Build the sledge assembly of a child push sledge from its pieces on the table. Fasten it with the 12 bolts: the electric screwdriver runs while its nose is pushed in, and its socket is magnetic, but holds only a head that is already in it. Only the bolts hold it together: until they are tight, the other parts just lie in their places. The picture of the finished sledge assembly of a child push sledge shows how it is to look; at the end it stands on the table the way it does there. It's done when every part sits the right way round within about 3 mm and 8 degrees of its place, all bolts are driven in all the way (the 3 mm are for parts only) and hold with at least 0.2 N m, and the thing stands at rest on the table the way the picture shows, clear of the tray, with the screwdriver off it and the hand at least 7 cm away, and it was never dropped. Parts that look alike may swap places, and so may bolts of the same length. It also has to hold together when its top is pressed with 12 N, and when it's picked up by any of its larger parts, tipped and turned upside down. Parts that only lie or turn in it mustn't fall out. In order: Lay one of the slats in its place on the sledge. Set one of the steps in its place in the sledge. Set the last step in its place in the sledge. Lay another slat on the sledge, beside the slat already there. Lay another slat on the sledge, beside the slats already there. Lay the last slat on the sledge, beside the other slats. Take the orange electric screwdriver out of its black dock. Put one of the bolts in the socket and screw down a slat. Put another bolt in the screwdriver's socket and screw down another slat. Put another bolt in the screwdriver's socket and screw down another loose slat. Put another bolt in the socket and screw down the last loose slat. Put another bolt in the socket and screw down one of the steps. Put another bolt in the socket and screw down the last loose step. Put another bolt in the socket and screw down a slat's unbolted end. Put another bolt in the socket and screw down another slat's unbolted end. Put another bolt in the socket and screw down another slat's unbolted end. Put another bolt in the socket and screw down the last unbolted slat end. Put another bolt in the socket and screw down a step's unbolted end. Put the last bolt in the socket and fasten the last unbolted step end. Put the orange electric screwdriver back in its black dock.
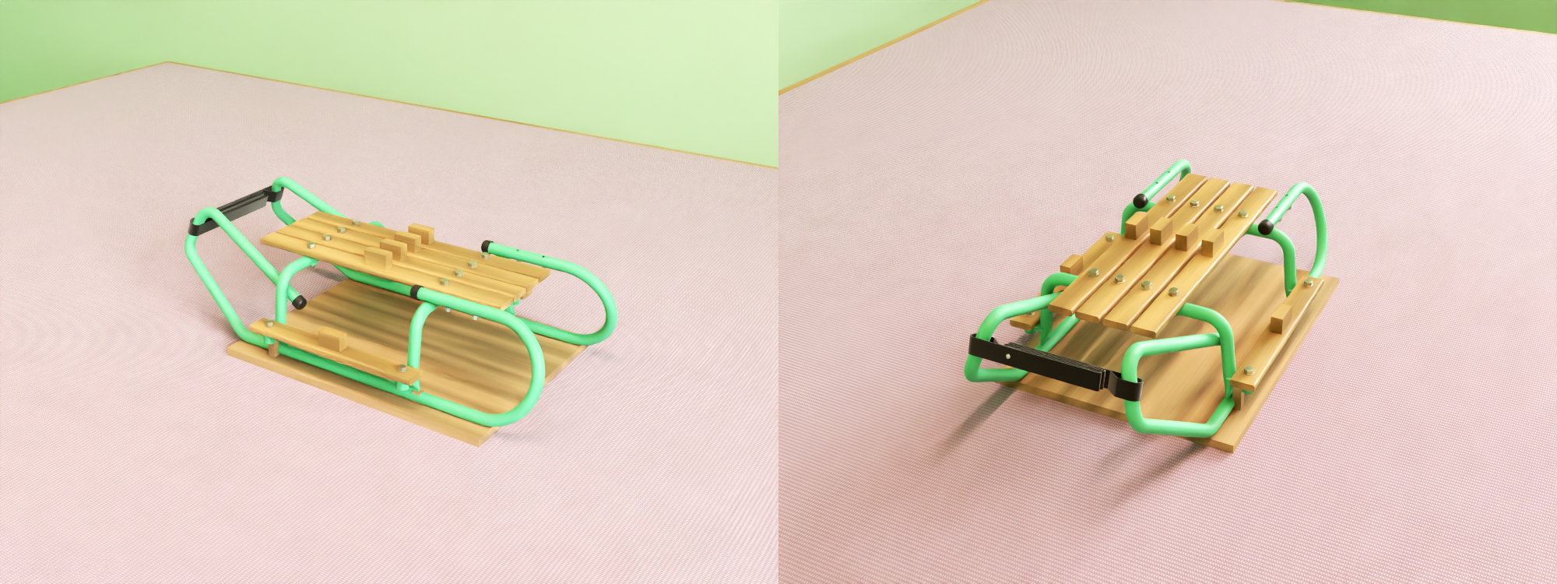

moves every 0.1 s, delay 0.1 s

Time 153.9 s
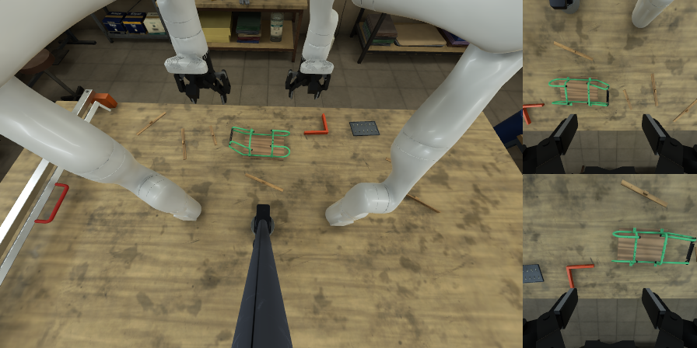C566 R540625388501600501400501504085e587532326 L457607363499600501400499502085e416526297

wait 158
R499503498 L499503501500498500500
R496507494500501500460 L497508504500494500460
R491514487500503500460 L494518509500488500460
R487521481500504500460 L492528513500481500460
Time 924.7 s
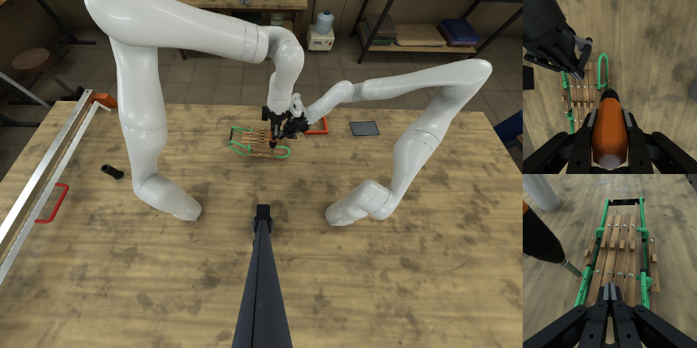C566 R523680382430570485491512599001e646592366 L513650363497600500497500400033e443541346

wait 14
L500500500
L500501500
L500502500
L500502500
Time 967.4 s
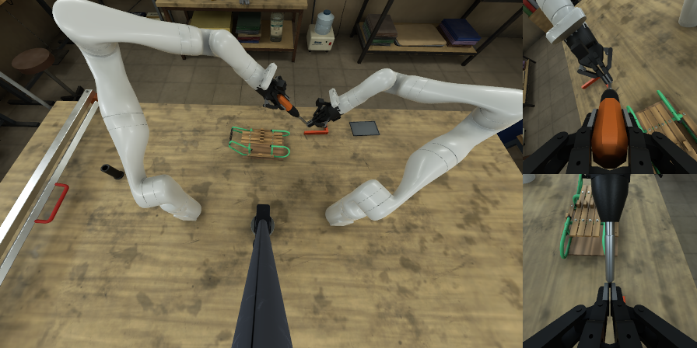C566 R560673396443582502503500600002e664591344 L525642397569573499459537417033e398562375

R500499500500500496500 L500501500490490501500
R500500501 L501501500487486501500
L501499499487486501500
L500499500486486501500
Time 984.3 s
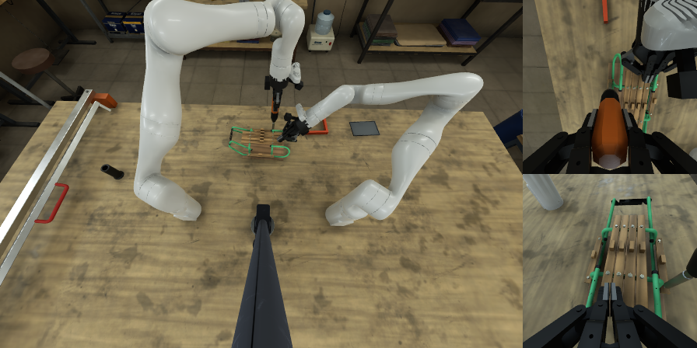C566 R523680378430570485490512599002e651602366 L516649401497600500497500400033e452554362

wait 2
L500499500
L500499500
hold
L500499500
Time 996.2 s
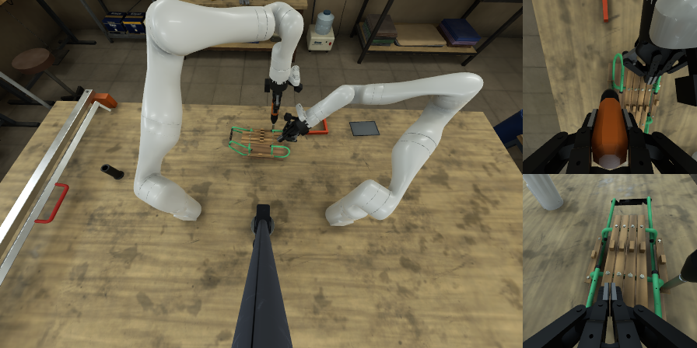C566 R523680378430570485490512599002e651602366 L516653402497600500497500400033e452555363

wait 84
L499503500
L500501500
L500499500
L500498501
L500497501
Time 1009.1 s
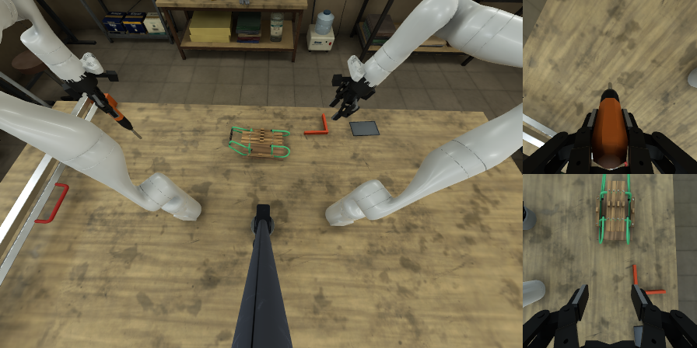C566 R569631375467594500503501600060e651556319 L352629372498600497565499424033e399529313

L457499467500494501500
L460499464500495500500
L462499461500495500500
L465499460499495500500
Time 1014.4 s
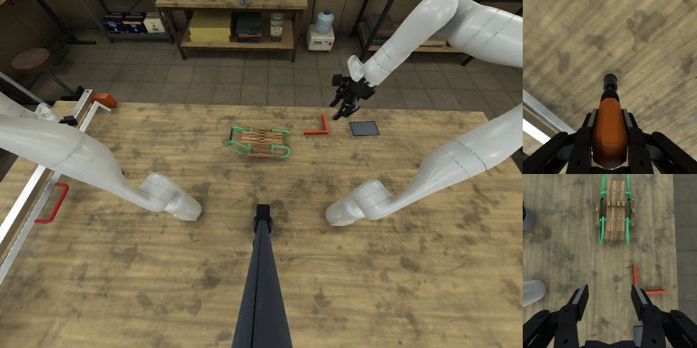C566 R569631375467594500503501600060e651556319 L322652342498600497575500434033e383533311

L501516500
L501511500
L501509500500500500529
L500506500
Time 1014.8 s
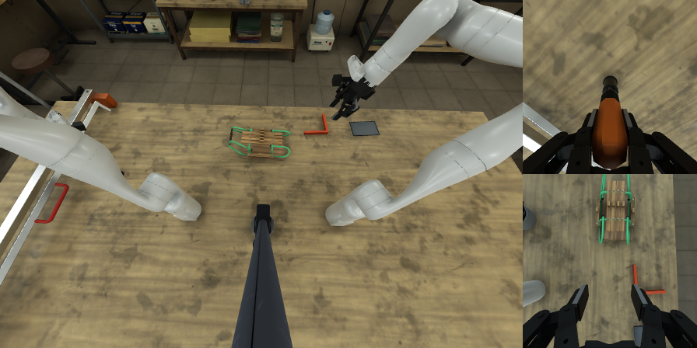C566 R569631375467594500503501600060e651556319 L322657342498600497575500434033e380534312

L500504500
hold
hold
hold
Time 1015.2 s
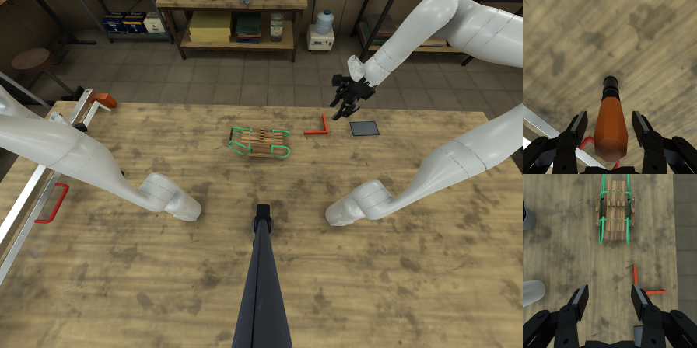C566 R569631375467594500503501600060e651556319 L322658342498600497575500434062e380534312

hold
L500500500
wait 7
L500498500
L499494500
L499486500
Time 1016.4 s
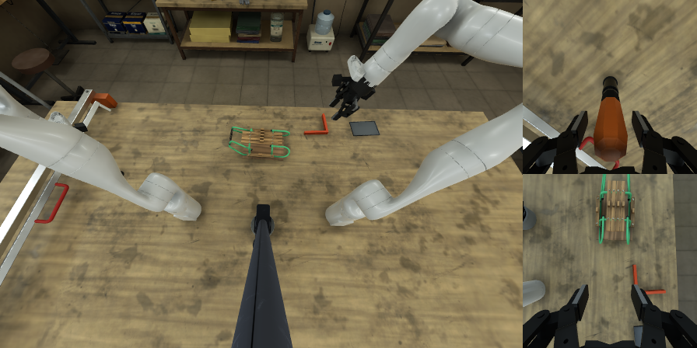C566 R569631375467594500503501600060e651556319 L322656342498600497575500434062e380534312

L501478500
L501471500
L502465501
L501464501
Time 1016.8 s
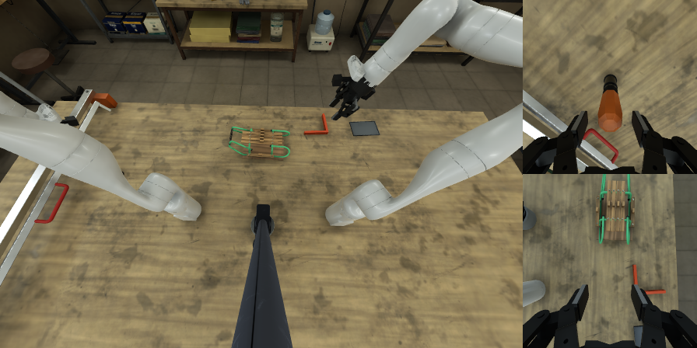C566 R569631375467594500503501600060e651556319 L322645342497600497575500434062e385532310

L501467501
L501475500
L500482501
L499490501
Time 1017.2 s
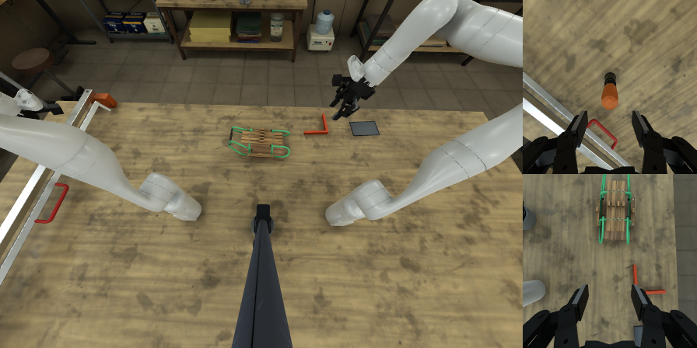C566 R569631375467594500503501600060e651556319 L323633343497600497575500434062e389531309

hold
hold
hold
hold
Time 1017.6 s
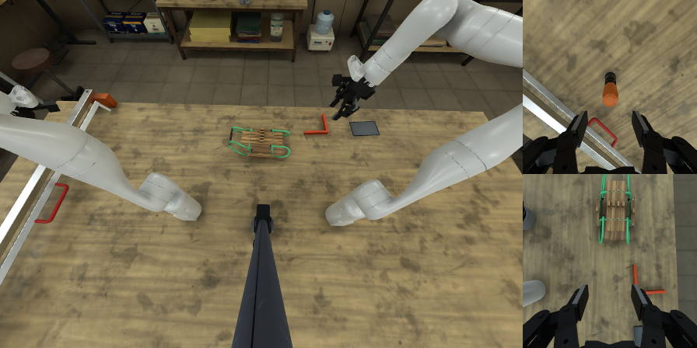C566 R569631375467594500503501600060e651556319 L323633343498600497575500434062e389531309

hold
hold
hold
hold
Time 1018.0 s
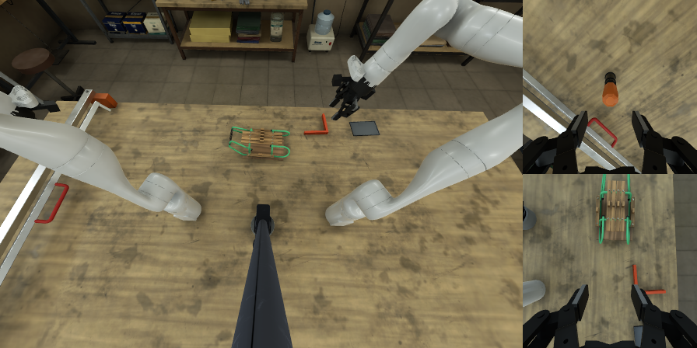C566 R569631375467594500503501600060e651556319 L323633343498600497575500434062e389531309

hold
hold
hold
hold
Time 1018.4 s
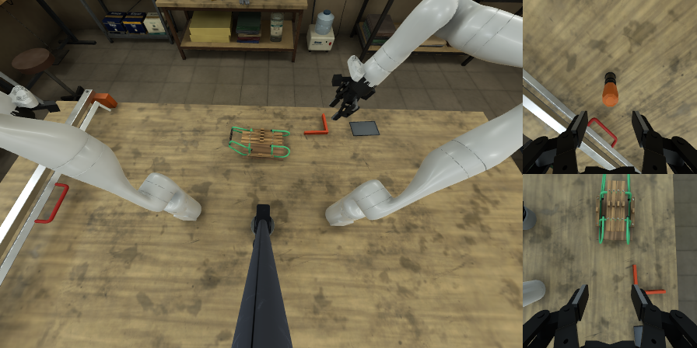C566 R569631375467594500503501600060e651556319 L323633343498600497575500434062e389531309

done
